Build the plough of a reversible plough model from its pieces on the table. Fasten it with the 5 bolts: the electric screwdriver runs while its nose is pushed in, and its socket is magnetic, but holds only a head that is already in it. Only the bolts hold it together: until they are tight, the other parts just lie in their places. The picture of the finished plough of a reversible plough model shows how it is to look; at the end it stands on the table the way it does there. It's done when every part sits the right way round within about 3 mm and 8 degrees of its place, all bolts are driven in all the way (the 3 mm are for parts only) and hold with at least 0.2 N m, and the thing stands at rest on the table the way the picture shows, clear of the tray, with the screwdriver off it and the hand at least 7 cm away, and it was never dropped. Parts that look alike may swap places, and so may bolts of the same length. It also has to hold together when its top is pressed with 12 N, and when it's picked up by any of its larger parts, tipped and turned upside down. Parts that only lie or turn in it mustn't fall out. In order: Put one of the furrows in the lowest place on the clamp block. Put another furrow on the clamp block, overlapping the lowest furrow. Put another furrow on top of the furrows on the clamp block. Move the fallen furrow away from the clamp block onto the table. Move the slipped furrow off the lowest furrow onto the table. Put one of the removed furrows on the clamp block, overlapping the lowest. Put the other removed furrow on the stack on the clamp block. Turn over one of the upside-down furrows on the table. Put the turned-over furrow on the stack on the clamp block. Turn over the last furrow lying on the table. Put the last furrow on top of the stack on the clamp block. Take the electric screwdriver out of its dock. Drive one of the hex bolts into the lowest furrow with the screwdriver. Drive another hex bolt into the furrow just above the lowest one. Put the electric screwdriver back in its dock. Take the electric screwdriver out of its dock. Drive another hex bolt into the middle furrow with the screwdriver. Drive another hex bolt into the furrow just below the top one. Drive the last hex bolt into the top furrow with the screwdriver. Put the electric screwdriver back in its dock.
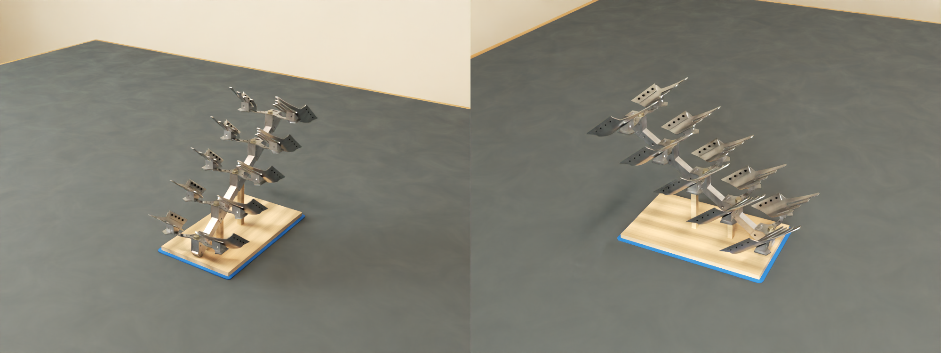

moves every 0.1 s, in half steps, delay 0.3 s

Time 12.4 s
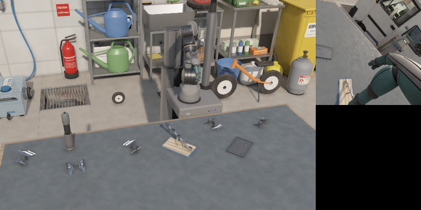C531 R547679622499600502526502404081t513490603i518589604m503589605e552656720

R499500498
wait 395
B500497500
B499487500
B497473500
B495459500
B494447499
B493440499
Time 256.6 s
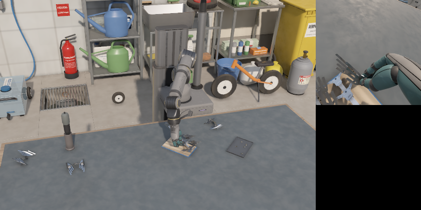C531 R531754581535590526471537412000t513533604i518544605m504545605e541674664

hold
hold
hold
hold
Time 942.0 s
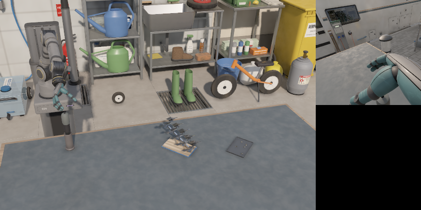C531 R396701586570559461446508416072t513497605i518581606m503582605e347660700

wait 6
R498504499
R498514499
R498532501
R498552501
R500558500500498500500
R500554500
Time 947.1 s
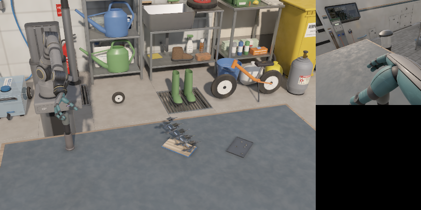C531 R396715586571559461447508416072t513497605i518581606m503582605e350662699

R498558499
R498546501
R498532501
R498520501
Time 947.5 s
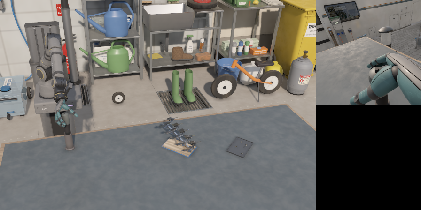C531 R396725586571559461447508415072t513497605i518581606m503582605e353664697

hold
hold
hold
hold
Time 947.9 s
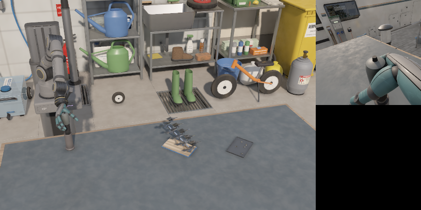C531 R396730586571559461447508416072t513497605i518581606m503582605e356665695

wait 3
Rt500504500i500496500m500496500
hold
Ri500496500m500495500
Rt500503500i500496500m500495500
Rt500503500i500496500m500495500
Rt500503500i500496500m500495500
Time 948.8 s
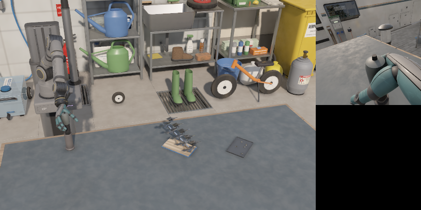C531 R396730586571559461447508416066t513500605i518578606m503579605e356666695

Rt500503500i500496500m500495500
Rt500503500i500496500m500495500
Rt500503500i500496500m500495500
Rt500503500i500496500m500495500
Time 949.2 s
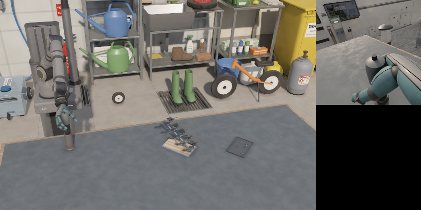C531 R396730586571559461447508416058t513503605i517574606m503573605e356666695

Rt500503500i500495500m500495500
Rt500503500i500495500m500495500
Rt500504500i500495500m500494500
Rt500504500i500494500m500494500
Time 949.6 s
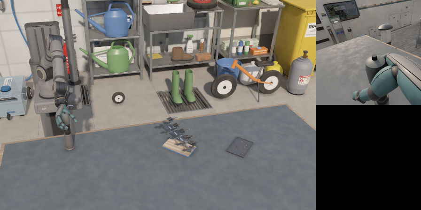C531 R396730586571559461447508416049t513506605i517569606m503567606e356666695

Rt500504500i500494500m500494500
Rt500505500i500494500m500494500
Rt500505500i500494500m500494500
Rt500505500i500494500m500494500
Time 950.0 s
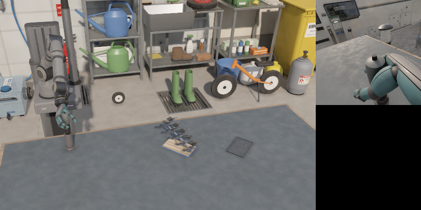C531 R396730586571559461447508416039t513510605i517563606m504560606e356666695

Rt500506500i500494500m500494500
Rt500506500i500494500m500494500
Rt500506500i500494500m500494500
Ri500499500m500494500
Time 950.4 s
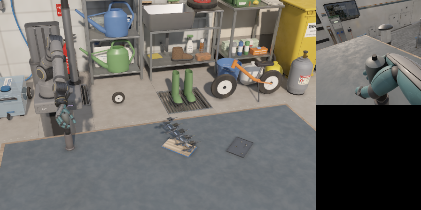C531 R396730586571559461447508416026t513515605i517555606m504553606e356666695

Ri500498499m500498499
Rt500506498i500494498m500499498
Rt501511497i500491497m500498498
Rt501513496i500490496
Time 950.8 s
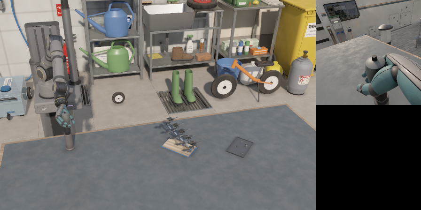C531 R396730586571559461447508416014t513521605i517550606m504546606e356666695

Rt501509497m500498499
Ri499493498m500498499
Rt500504499i499495499
Ri499496500
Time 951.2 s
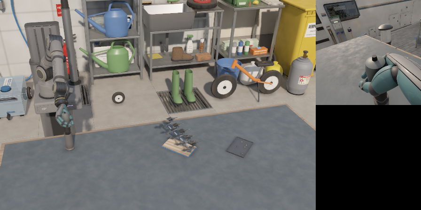C531 R396730586571559461447508416002t513529603i518545604m504543604e356666695

R498496501t500503500i500496499
R498494501
R499484502t500503500i500495498m500500501
R499470502
R499450502i500497499
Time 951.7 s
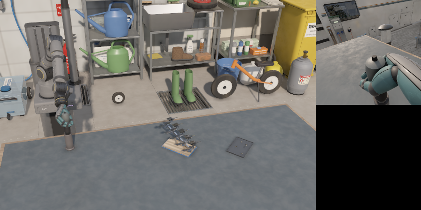C531 R396730586571559461447508415002t513530603i517545604m504542603e356666695

R498432501m500499499
R498420499t501503499m500500499
R498410499
R496408499
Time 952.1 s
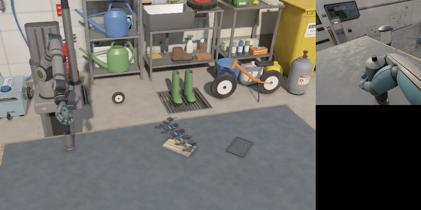C531 R396726586571559461447508415002t512529603i518545604m503542604e355665696

R498408501
R498420501
R499438502t501502500
R498460501
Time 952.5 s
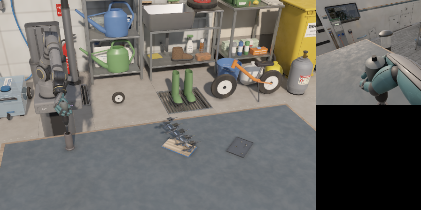C531 R396712586571559461447508416002t513529603i518545604m503542603e350662699

R500478500
hold
hold
R498496501
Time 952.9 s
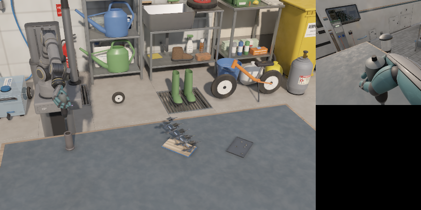C531 R396703586571559461447508416003t513528603i518545604m503542603e347660700

hold
hold
Rt502503499
hold
Rm500500501
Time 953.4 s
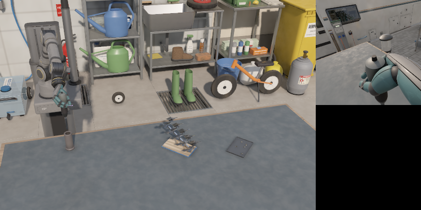C531 R396702586571559461447508416003t513528603i518545604m503542603e347660700

Ri499496499
Rt500502500
hold
hold
